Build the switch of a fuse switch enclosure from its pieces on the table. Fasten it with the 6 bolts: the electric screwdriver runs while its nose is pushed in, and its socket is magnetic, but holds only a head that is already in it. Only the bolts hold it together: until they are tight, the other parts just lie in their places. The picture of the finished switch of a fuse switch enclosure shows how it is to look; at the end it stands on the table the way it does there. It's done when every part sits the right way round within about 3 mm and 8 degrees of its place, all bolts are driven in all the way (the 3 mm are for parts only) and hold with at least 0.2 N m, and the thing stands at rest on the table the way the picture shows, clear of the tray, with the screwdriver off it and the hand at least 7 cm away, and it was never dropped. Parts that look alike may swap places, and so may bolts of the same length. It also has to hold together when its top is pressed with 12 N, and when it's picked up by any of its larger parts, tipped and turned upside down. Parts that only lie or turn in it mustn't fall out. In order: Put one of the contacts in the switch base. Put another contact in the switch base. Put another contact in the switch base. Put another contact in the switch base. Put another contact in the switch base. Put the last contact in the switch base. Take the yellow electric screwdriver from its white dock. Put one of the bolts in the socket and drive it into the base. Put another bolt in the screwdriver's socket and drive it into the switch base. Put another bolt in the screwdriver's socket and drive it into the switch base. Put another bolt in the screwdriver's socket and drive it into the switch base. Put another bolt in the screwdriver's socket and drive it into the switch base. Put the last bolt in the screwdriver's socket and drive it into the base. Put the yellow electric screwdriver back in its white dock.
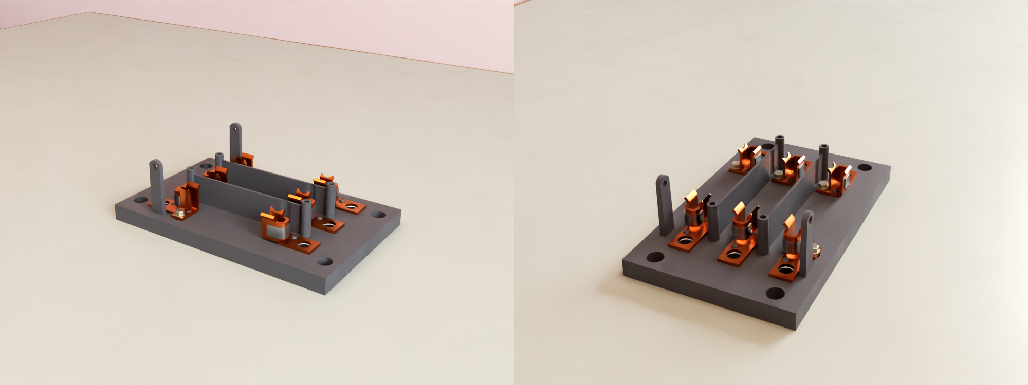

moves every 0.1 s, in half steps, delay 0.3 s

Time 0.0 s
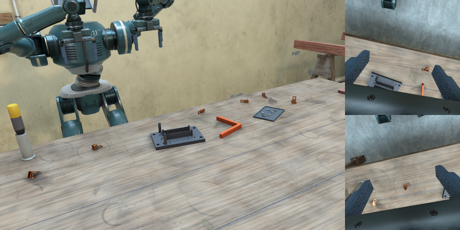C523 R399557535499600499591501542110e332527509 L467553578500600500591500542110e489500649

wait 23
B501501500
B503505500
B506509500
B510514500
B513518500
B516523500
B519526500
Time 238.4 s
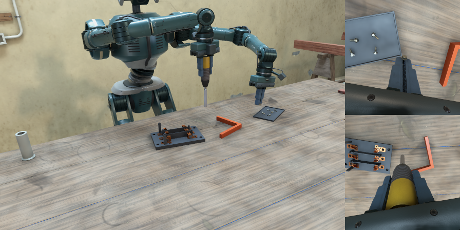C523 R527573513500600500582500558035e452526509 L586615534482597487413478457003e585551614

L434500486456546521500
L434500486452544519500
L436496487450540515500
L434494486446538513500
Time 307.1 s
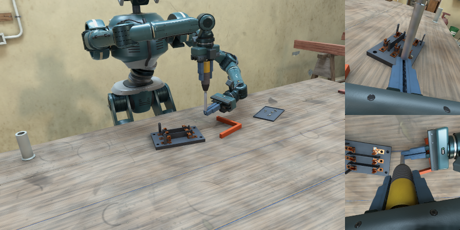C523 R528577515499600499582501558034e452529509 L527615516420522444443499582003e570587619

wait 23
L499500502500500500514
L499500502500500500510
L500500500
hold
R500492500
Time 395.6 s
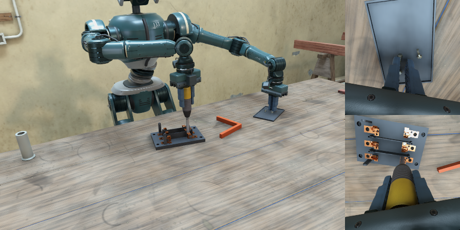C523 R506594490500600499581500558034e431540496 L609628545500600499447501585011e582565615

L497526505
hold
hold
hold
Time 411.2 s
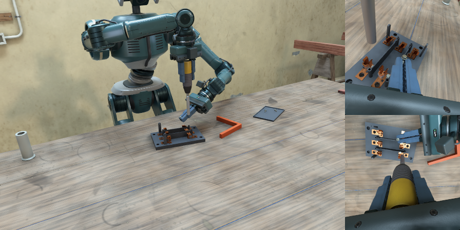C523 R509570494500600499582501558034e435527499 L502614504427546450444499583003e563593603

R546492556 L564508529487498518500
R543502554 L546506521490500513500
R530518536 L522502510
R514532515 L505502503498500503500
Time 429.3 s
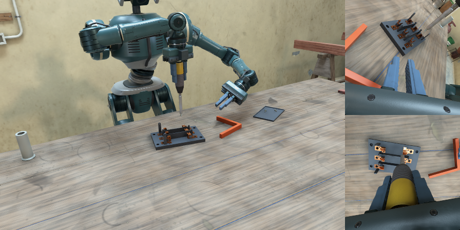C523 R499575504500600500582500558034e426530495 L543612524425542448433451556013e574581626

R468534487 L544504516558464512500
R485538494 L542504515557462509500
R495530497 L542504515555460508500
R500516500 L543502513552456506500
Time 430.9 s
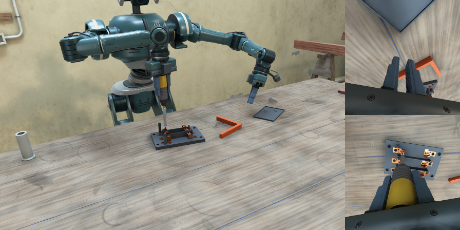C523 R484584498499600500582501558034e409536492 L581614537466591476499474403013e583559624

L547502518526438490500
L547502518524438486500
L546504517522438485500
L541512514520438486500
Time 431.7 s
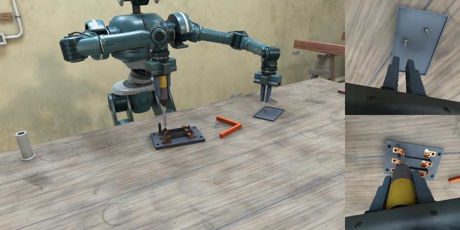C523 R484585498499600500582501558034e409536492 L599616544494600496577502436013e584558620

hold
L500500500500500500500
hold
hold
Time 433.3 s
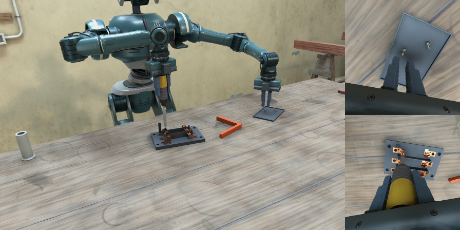C523 R484585498499600500582501558034e409536492 L601622545500600500587500450013e583560618

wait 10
R500500500
R501510498
R499520497
R499522497
R501518498
hold
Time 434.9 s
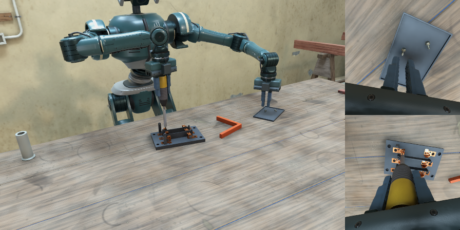C523 R484585498499600500582501558034e409537492 L601622545500600500587500450013e583560618

R500502500
R500502500
hold
hold
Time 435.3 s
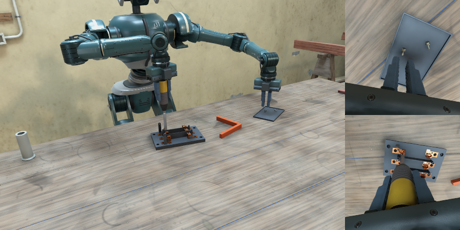C523 R485589497499600500582501558034e409538492 L601622545500600500587500450013e583560618

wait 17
R500500500
R499500502
hold
R499500502500500500500
hold
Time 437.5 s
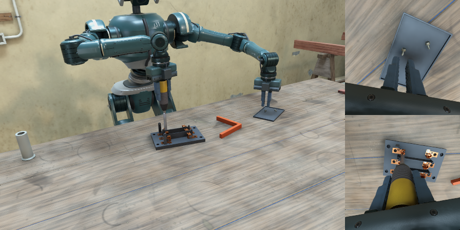C523 R484589497499600500582501558034e409538492 L601622545500600500587500450013e583560618

hold
hold
hold
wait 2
Re502512501
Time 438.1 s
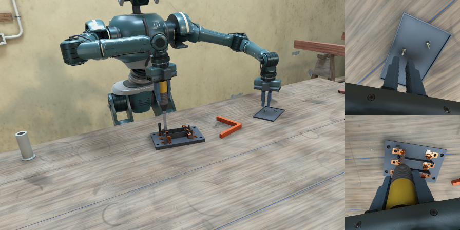C523 R484590498499600499582501558034e409539492 L601622545500600500587500450013e583560618

R502500501
hold
R500496500 L500496500
hold
R500502500
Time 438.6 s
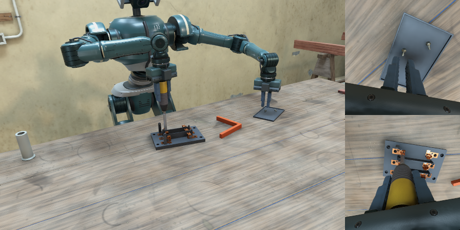C523 R485590498499600500582501558034e409541492 L601622545500600500587500450013e583562618

R500502500
hold
R500500500
R500500500
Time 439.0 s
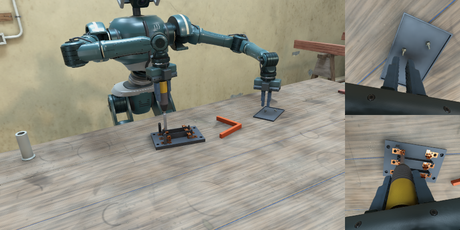C523 R484590498499600499582501558034e409540492 L600622545500600500587500450013e583562619

R500500500
R500500500
R500500500
R500500500
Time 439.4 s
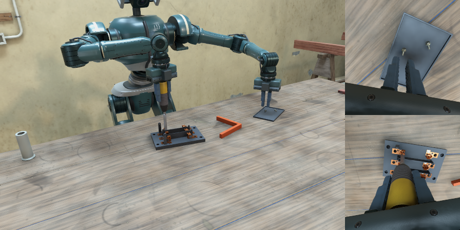C523 R484591497499600499582501558034e409541492 L600622545500600500587500450013e583562619

R500500500
R500502500
hold
hold
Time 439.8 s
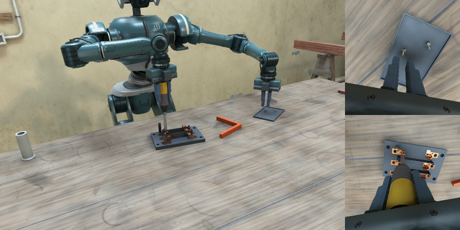C523 R484591497499600500582501558034e409541492 L600622545500600500587500450013e583562619

hold
R500500500
hold
R500500500
R500500500
hold
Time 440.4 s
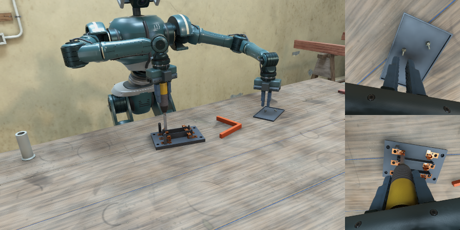C523 R484592498499600500582501558034e409541492 L600622545500600500587500450013e583562619

R500500500
R500500500
R500500500
R500500500
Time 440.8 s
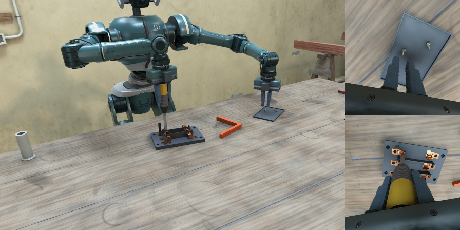C523 R484592498499600500582501558034e409541492 L600622545500600500587500450013e583562619

R499500502
R499502502
R499502502
hold
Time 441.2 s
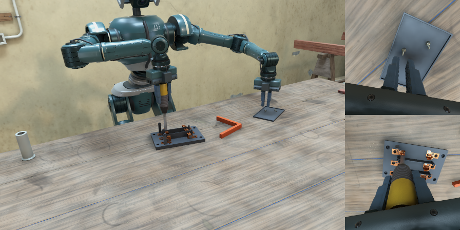C523 R484592498499600500582501558034e409542492 L600622545500600500587500450013e583562619

hold
hold
hold
hold
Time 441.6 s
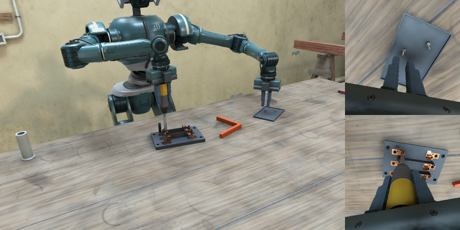C523 R484592498500600499582501558034e409542492 L600622545500600500587500450013e583562619

hold
hold
R499500502
hold
hold
R500500500
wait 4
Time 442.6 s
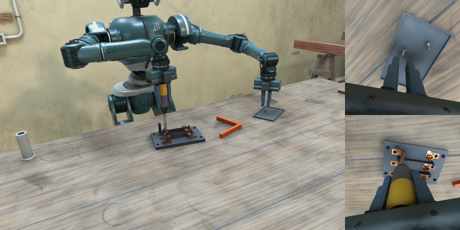C523 R484592498500600499582501558034e408542492 L600622545500600500587500450013e583562619

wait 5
R500504500
R500506500
R500508500
hold
hold
hold
hold
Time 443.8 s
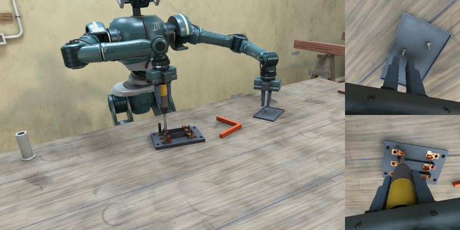C523 R484593498500600499582501558034e409542492 L600622545500600500587500450013e583562619

hold
R499506502e500516500
hold
R500508500
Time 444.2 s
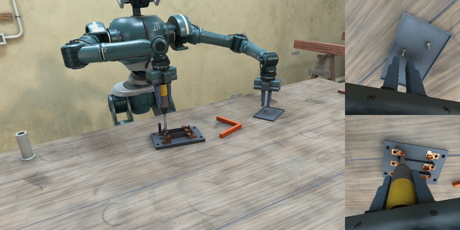C523 R484593498500600499582501558034e409542492 L600622545500600500587500450013e583562619

hold
hold
R499508502
hold
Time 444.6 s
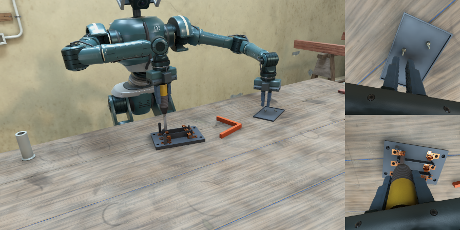C523 R484593498500600499582501558034e409544492 L600622545500600499587500450013e584563619

R500508500
R500508500
R500510500
hold
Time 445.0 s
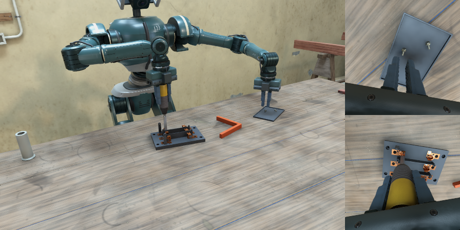C523 R484593498500600499582501558034e409544492 L600622545500600499587500450013e584563619

hold
hold
hold
hold
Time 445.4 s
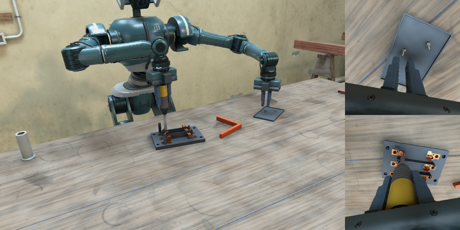C523 R484594498499600499582501558034e409544492 L600622545500600499587500450013e584563619

R499510502
hold
hold
hold
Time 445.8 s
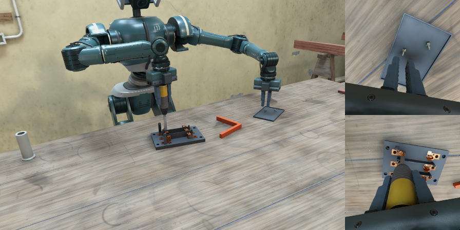C523 R484594498499600499582501558034e409544492 L600622545500600500587500450013e584563619

R498508499
hold
R500510500
hold
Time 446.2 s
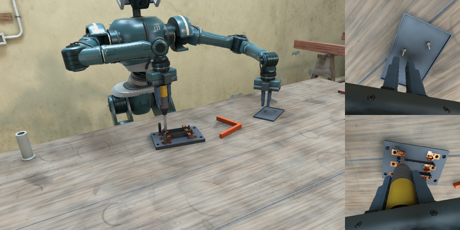C523 R484594498500600499582501558034e409544492 L600622545500600499587500450013e584563619

hold
hold
hold
hold
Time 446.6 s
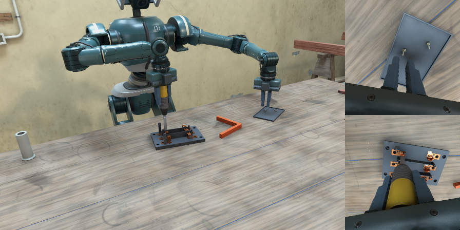C523 R484594498499600499582501558034e409544492 L600622545500600499587500450013e584563619

hold
hold
hold
R500510500
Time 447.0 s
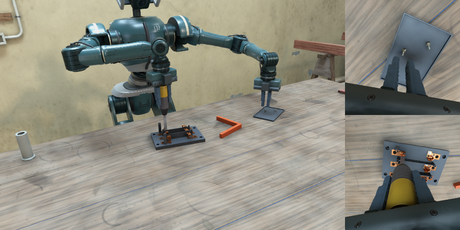C523 R484594498499600499582501558034e409544492 L600622545500600499587500450013e584563619

hold
hold
hold
hold
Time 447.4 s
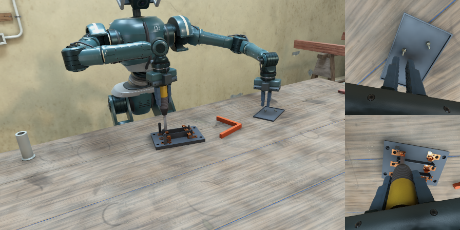C523 R484595498499600499581501558034e409544492 L600622545500600499587500450013e584563619

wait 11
L500510500500502500503
L500526500500506500500
L500534500500506500495
L500530500500504500500
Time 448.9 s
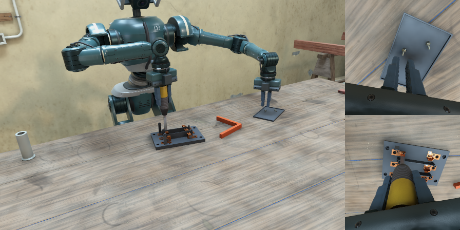C523 R484595498499600499582501558034e409544492 L600622545500600499587500450013e584563619

L500524500
L500518500500502500500
L500512500
hold
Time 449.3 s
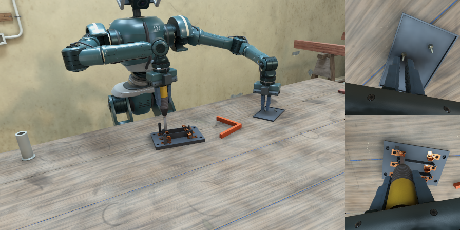C523 R484595498499600499582501558034e409544492 L600628545500600499585500447011e583565618

hold
L500502500500500500489
hold
hold
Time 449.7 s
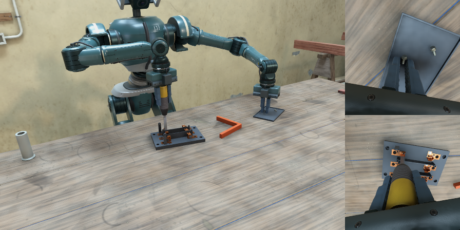C523 R484595498499600499582501558034e409544492 L600630545500600499584500446011e583565618

hold
hold
hold
hold
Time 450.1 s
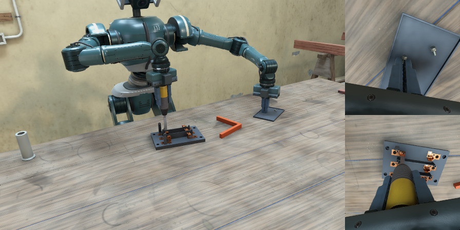C523 R484595498499600499582501558034e409544492 L600630546500600499584500446003e583565618

hold
hold
hold
hold
hold
hold
hold
hold
L501502498
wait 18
L500500500
L500484500
L500464500
L495440497498510503500
L490428494494524506500
L473444487489542508500
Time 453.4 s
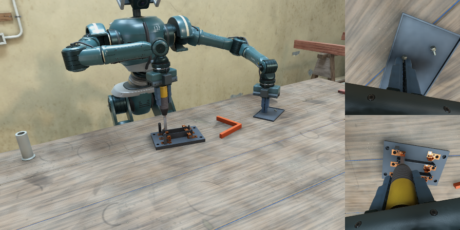C523 R484595498499600499582501558034e409544492 L600629546500600499584500446003e583565618

L453472478485556510500
L437490474481562510500
L432494473479564509500
L430494474478562506500
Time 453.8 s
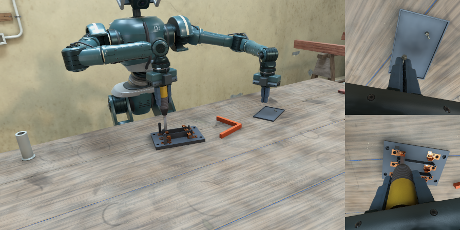C523 R484595498499600499582501558034e409544492 L597616544496600495574500433003e584561621

L431492472476562505500
L432494473473562503500
L433496476471560502500
L433496476470560499500
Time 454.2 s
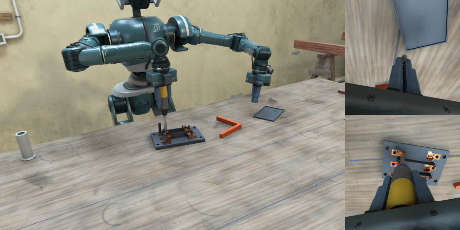C523 R484595498499600499582501558034e409544492 L581614538484597484530489405003e584562622

L431496472469560498500
L431494472467558497500
L433490476466556495500
L436490475464556494500
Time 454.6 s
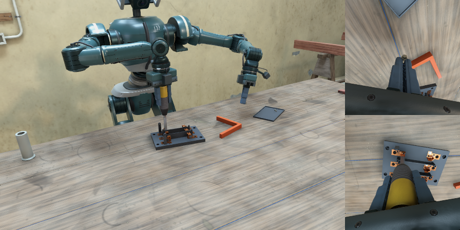C523 R484595498499600499582501558034e409544492 L569613534475593474492471405003e583563623

L437492474464554491500
L437492474462552490500
L438494472460552489500
L435494473459552488500
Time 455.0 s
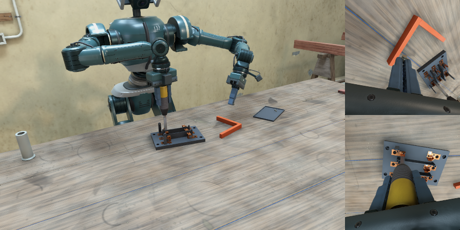C523 R484595498499600499582501558034e409544492 L554611529465586464453450427003e583565623

L432494473458550485500e494516485
L434494474456546484500
L436494475454544483500
L438492476454544481500
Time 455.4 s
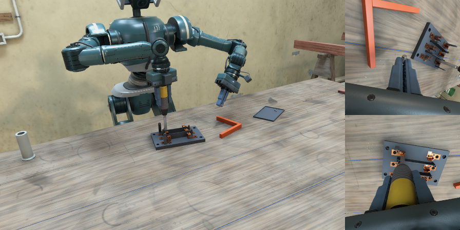C523 R484595498499600499582501558034e409544492 L541610523456578455427440467003e581570620

L437488474452542480500
L437488474452540480500
L437490474450538479500
L437492474449538476500
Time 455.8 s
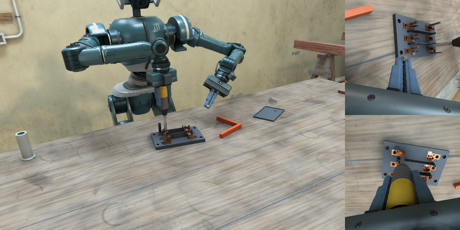C523 R484595498499600499582501558034e409544492 L527608518449567447416447514003e580574617

L434494474449534476500
L439500475456528480500
L444510473465520485500
L453520469480510491500
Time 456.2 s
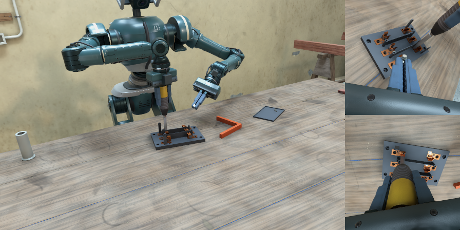C523 R484595498499600499582501558034e409544492 L513606513442555440420474554003e577580612

L461530467
L467536465
L469538466
L471534470500500500500
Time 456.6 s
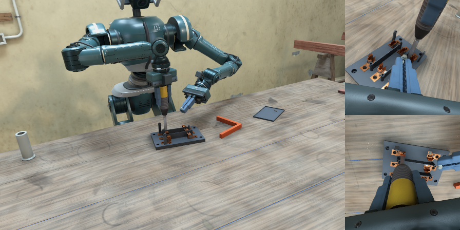C523 R484595498499600499582501558034e409544492 L501608507438546436428499569003e571587606

L474528474
L484518484
L495508493
L501502498
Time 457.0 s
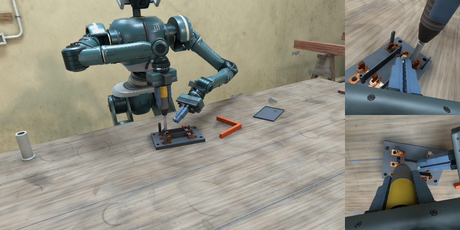C523 R484595498499600499582501558034e409544492 L494615500438546436428499569003e565593598

hold
hold
hold
hold
hold
